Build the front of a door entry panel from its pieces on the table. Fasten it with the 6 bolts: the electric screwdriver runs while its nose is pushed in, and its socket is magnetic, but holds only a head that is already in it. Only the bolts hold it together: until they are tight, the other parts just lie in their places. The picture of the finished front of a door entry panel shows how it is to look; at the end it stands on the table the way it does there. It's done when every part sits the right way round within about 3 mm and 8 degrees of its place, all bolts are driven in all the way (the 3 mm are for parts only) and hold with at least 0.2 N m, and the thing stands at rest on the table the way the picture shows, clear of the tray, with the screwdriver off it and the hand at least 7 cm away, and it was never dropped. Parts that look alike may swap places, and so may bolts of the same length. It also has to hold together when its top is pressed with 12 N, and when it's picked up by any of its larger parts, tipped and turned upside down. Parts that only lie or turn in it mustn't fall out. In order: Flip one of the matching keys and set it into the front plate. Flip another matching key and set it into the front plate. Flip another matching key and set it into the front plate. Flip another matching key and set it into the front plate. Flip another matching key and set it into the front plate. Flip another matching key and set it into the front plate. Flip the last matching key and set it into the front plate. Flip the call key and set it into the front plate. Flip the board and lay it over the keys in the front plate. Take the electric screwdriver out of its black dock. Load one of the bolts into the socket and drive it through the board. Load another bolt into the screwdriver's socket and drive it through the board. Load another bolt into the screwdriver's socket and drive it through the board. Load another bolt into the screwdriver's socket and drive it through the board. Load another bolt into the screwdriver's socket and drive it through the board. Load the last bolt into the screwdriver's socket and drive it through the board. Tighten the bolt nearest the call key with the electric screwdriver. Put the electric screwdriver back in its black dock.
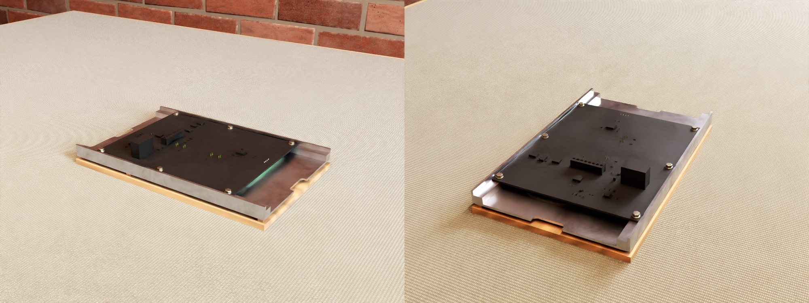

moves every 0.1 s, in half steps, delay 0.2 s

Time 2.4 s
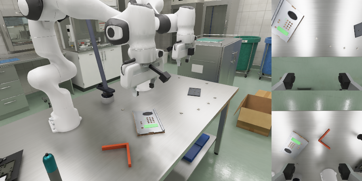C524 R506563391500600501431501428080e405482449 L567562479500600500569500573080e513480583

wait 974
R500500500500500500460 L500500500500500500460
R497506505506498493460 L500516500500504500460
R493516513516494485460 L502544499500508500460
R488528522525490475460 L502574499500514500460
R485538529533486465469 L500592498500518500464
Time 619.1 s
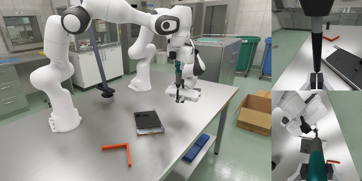C524 R555562458499600501531501405031e436496451 L556613459446523419417500555002e541499546

R497504503500506498500
R496504501500512498500
R498504500500516500500
R500504498501516502500
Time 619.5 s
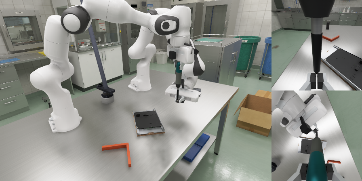C524 R555563458500600501528501404031e436496451 L556613459446523419417500555002e541499546

R500502498501512502500
R500502500500504500500
R501502502500492500500 L500498500
R501502502500484500500
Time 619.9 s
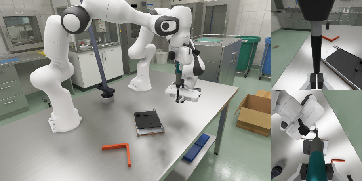C524 R555563458500600501518501402031e436496451 L556613459446523419417500555002e541499546

R500502502500482500500
R498502501500486500500
R498502500502492500500
R498502500502500500500
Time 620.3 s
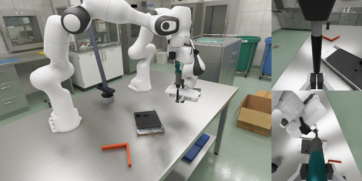C524 R555563458500600500529500404031e436496451 L556613459446523419417500555001e541499546

R498502500502508500500
R500502500500514500500
R502502499501516502500
R502502500500514502500
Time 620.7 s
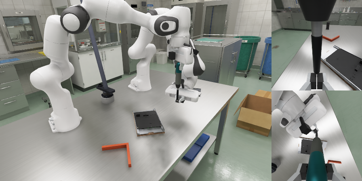C524 R555563458500600501527501404031e435495451 L556613459446523419417500555001e541499546

R500504500500508500500
R500504502500500500500
R500504500500492500500
R500504500500492500500
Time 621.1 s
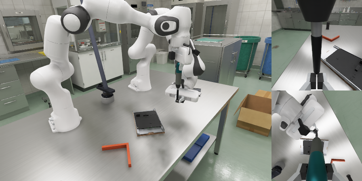C524 R555563458500600501519501402031e436496451 L556613459446523419417500555002e541499546

hold
hold
hold
hold
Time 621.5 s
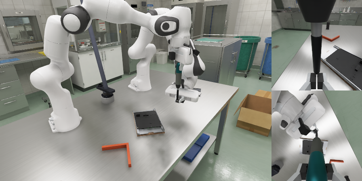C524 R555563458500600501523501403031e436496451 L556613459446523419417500555002e541499546

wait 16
R500502500
L500498500500500500514
R500500500 L500498500500500500507
hold
hold
R500496500
hold
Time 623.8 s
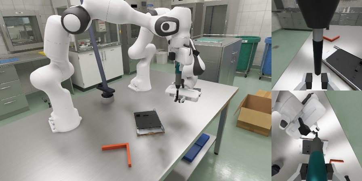C524 R555564458500600501523501403031e436496451 L556613459446523419417500555016e541499546

L500502500
hold
hold
R500494500
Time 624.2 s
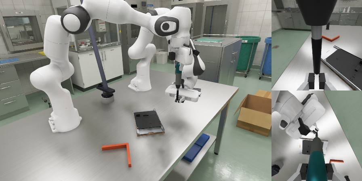C524 R555563458500600501523501403031e436496451 L556613459446523419417500555007e541499546

R500488500
R500480500
R500476502
R485482503 L508496516
R465490502500504500500 L522490538
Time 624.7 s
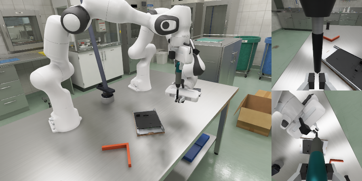C524 R555562458500600501523501403031e436496451 L556613459446523419417500555007e541499546

R444504503500508500500 L531488565504500493500
R429520503500512500500 L531492586508502485500
R425542504500514502500 L523494598512506476500
R432558502500514502500 L514498604516508469500
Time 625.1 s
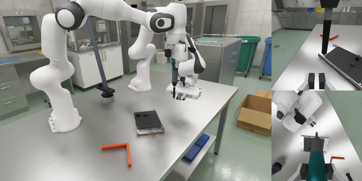C524 R548560459500600501520501402031e429491452 L560611467447525419417501555007e541496550

R442566502500512502500 L507500605517510465500
R448564502500512500500 L505502606519512464500
R458556502500510500500 L509504605521512464500
R471548499500508500500 L518508603521514466500
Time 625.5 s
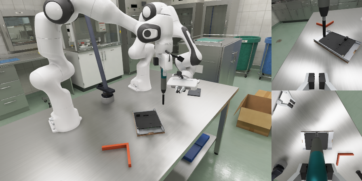C524 R535570459500600501511501401031e419486455 L564611486450541424420512559007e535488563

R484536500500506500500 L528512604521514466500
R492524500 L537512604521516466500
R498510501 L550514599522516468500
L564518594524518469500
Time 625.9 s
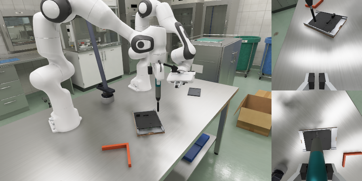C524 R527582460500600501503501400031e417485456 L567612508457563435430523568007e528483576

L575518582524518471500
R500498500 L584520570524518471500
L591524559526518471500
L593528549526520471500
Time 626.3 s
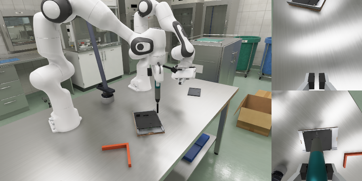C524 R526584460500600501503501400031e417485456 L580615531468582452447527581007e528482581

L596528544525520473500
L599528543525520473500
L599530541527520474500e547528450
L596532536527522476500
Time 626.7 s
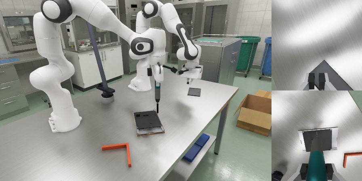C524 R526585460500600501503501400031e417485456 L600621542480594471465520591007e536485575

L582536528526520479500
L564542524521516482500
L539540516515512487500
L520530509511506490500
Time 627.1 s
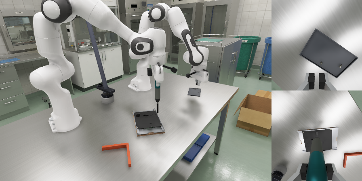C524 R526585460500600501503501400031e417485456 L620627549493599491482507598007e546491565

L508516502506504493500
L502508500
hold
hold
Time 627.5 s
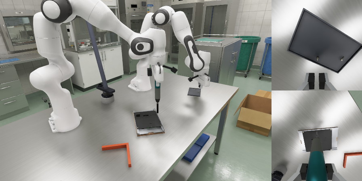C524 R526585460500600501503501400031e417485456 L625634552499600500489500599007e551496559

hold
hold
hold
hold
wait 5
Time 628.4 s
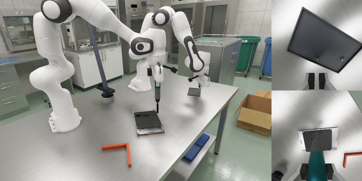C524 R526585460500600501503501400031e417485456 L625634552500600500489500599007e551497559

hold
hold
hold
hold
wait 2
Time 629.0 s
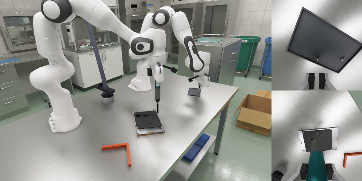C524 R526585460500600501503501400031e417485456 L625634552500600500489500599007e551497559

hold
hold
hold
hold
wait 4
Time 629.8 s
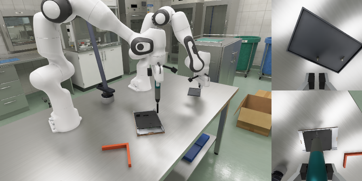C524 R526585460500600501503501400031e417485456 L625634552500600500489500599007e551497559

hold
hold
hold
hold
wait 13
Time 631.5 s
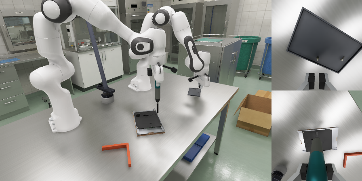C524 R526585460500600501503501400031e417485456 L625634552500600500489500599007e551497559

hold
hold
hold
hold
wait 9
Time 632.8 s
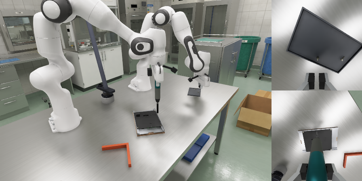C524 R526585460500600501503501400031e417485456 L625634552500600500489500599007e551497559

hold
hold
hold
hold
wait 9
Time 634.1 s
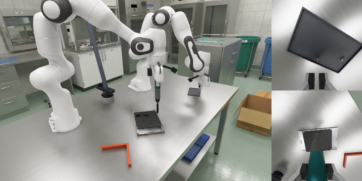C524 R526585460500600501503501400031e417485456 L625634552500600500489500599007e551497559

hold
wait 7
L498504501500500500504
L492518500500504500500
L485532501500506500500
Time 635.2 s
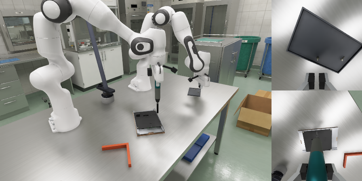C524 R526585460500600501503501400031e417485456 L625634552500600500489500599007e551497559

L484534500500506500500
L488528499
L496520499
L498514500
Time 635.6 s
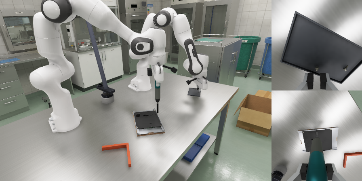C524 R526585460500600501503501400031e417485456 L623639552500600500492500600011e553499558

L502506500
L500504500
L500504500
hold
